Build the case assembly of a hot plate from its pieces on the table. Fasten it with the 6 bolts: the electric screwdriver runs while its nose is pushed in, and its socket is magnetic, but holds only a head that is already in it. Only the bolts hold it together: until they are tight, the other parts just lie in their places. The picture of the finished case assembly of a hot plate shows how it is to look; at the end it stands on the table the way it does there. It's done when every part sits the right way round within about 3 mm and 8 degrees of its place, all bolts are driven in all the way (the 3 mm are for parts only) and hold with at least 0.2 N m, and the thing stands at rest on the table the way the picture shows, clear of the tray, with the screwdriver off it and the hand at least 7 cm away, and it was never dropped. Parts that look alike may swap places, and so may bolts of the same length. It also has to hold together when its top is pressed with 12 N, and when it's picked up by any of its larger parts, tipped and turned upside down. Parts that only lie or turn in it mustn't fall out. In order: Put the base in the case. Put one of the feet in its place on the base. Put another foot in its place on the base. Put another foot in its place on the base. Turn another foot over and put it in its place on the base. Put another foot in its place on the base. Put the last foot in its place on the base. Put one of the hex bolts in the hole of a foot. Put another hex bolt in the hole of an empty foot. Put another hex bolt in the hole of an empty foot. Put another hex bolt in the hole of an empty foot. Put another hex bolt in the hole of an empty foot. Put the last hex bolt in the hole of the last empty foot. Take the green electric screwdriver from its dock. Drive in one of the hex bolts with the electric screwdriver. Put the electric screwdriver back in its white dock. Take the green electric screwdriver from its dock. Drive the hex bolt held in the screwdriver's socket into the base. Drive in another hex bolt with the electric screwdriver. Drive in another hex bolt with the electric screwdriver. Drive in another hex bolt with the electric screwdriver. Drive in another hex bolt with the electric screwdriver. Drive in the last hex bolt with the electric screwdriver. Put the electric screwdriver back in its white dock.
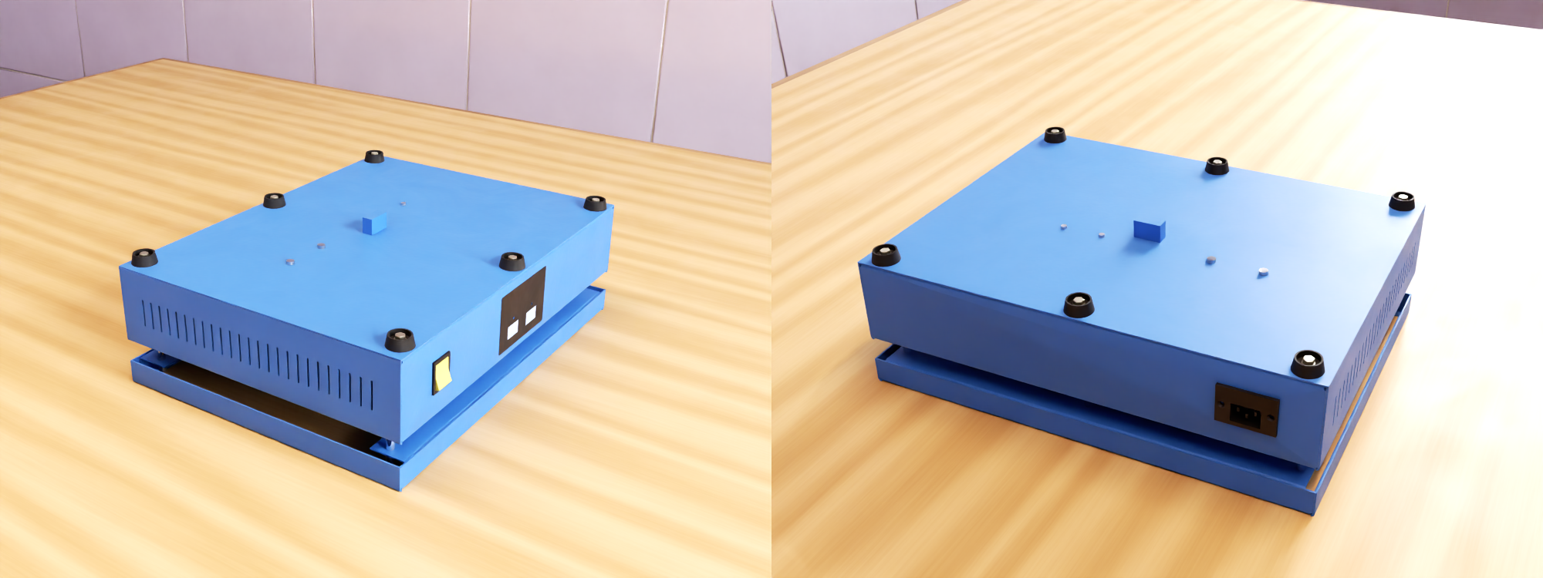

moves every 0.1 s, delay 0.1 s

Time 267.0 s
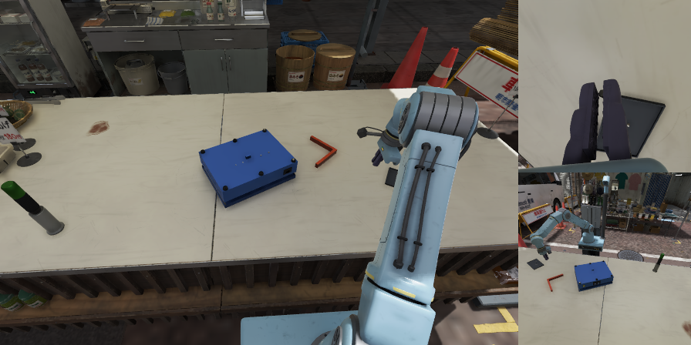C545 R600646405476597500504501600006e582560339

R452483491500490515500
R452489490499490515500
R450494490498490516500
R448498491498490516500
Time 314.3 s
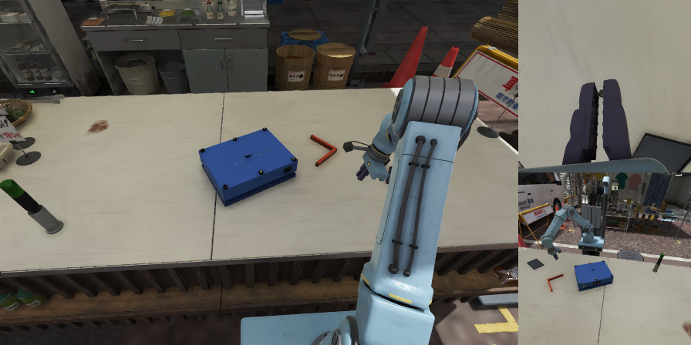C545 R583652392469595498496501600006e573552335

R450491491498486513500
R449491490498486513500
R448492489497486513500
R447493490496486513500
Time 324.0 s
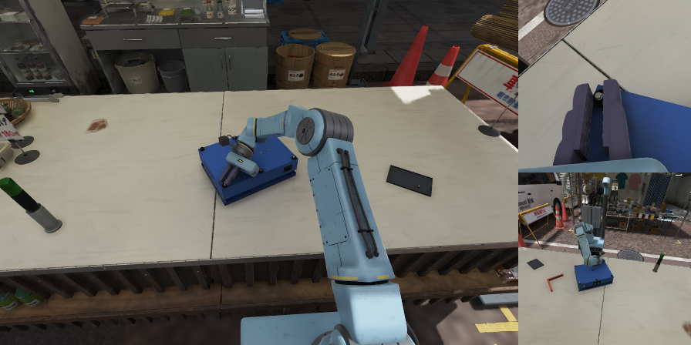C545 R476643379447541426419501558015e539580356

R504493501501500500500
R513491502502500499500
R525492504503500497500
R538494505505500496500
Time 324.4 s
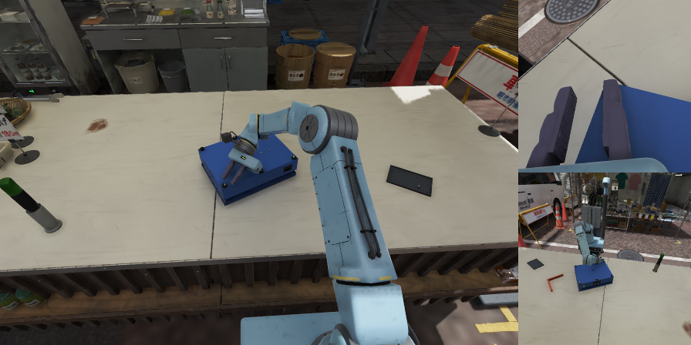C545 R481639379448544427418501558026e542576355

R547496505506500496500
R551497505507500495500
R550500505507499495500
R550501505507499495500
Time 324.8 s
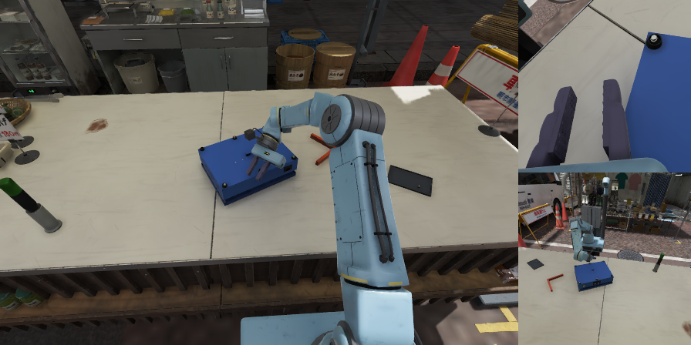C545 R503638382452555432418500558026e553569351

R550502506506500495500
R549500506507500495500
R549500506507499495500
R549500506507499495500
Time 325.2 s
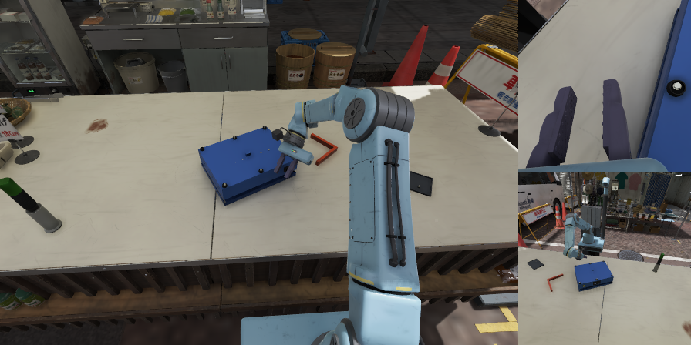C545 R524638384456565438418500557026e562564347

R549500507506500495500
R549499506506500495500
R550500505507500494500
R552500505507499494500e521495491
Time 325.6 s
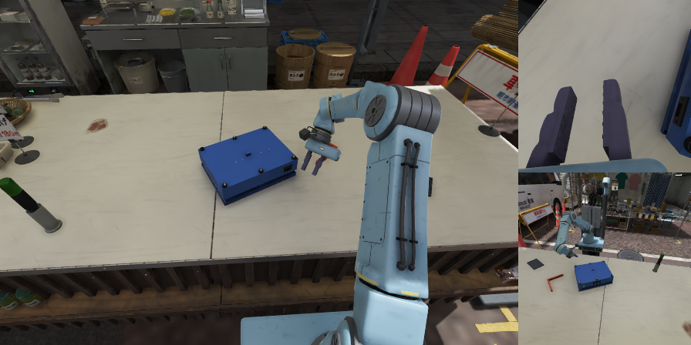C545 R546638387462574444418501558026e570561344

R551499505507499495500
R551499506507500495500
R550500505507500495500
R549502505507500495500
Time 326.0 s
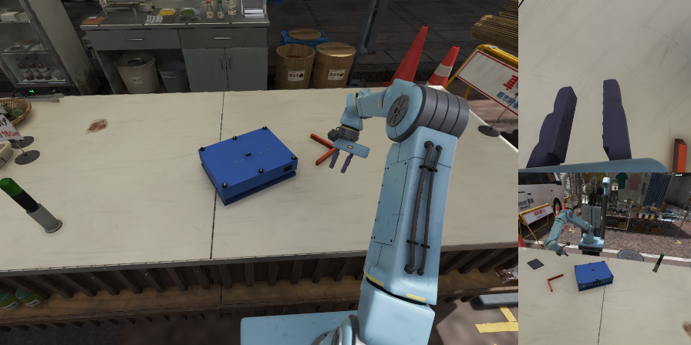C545 R568638389468581452418501557026e578560340

R549505506507500495500
R548509505507500495500
R548513505507499495500
R547514504506499495500
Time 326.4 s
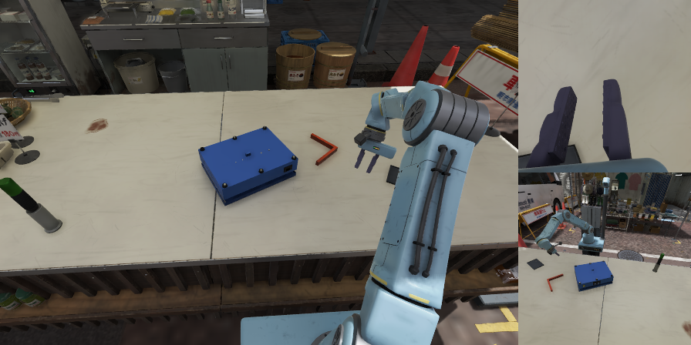C545 R589641391474588461418501557026e586562339

R547514504506500495500
R548514504507500495500
R547514504507500496500
R548516505507500495500e523516497
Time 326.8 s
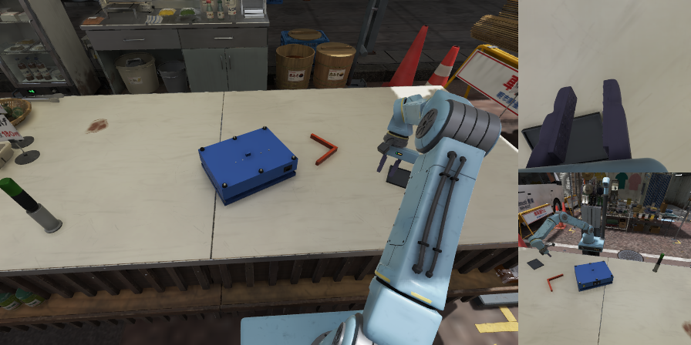C545 R610648393480593469417501556026e594568338

R548516504507500495500
R547515504507500495500
R547514504507500495500
R546514504506500496500
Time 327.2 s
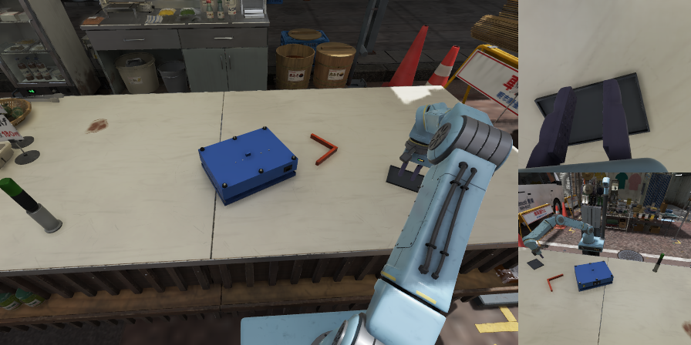C545 R631654394487597478417501556026e603576337

R540515503506500496500
R529516503504500497500
R517514503503500498500
R507513502
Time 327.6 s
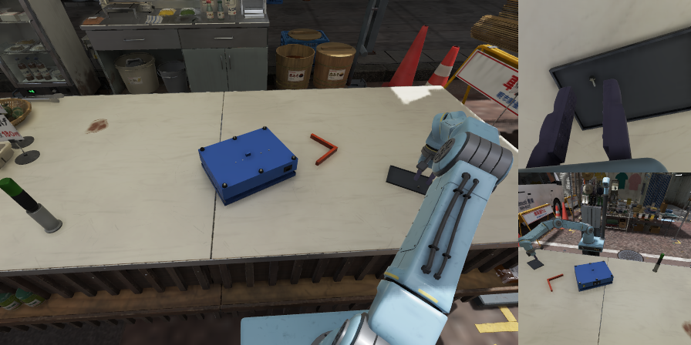C545 R644661395491598484417501556026e608585337

R502508500
hold
hold
hold
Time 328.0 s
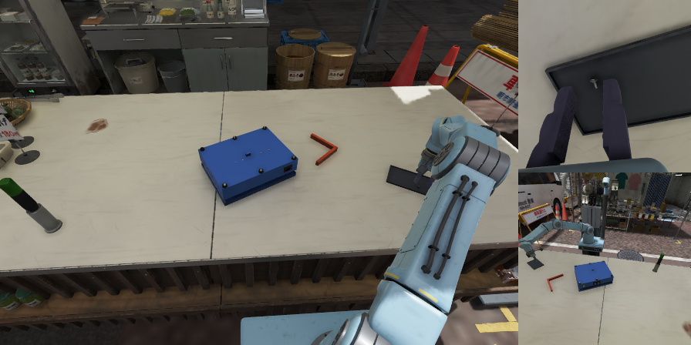C545 R644663396491598485417501556026e609586338

hold
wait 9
R500501500501500499486
R500502499504500497500
R500502498507501495500
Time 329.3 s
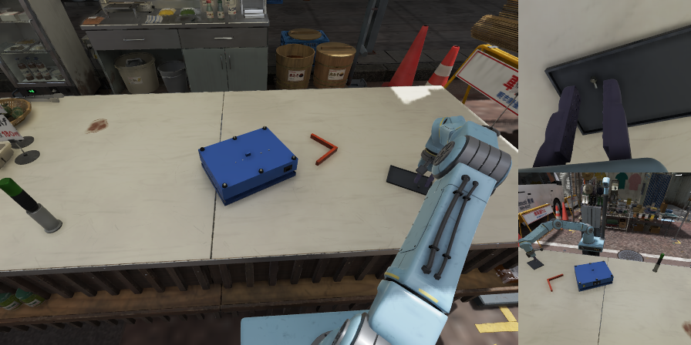C545 R644663395493599487417501556012e609583337

R501502497509501494500
R501503498509501494500
R501504498509501494500
R501504498510501493500
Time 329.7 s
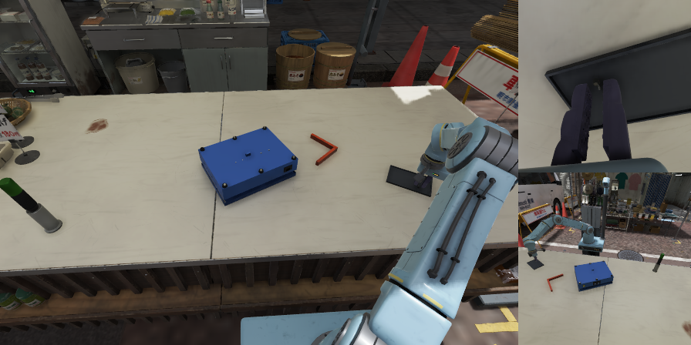C545 R645665394502600501418501557012e609575332

R500504498510501493500
R500503498509501494500
R501504499506501496500
R501504499502501498500
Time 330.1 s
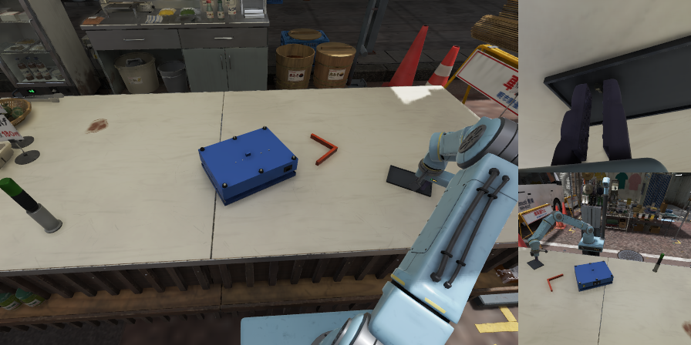C545 R645666394510599513419501558012e608569329

R501504500
R501504500
R501505500
R500505500
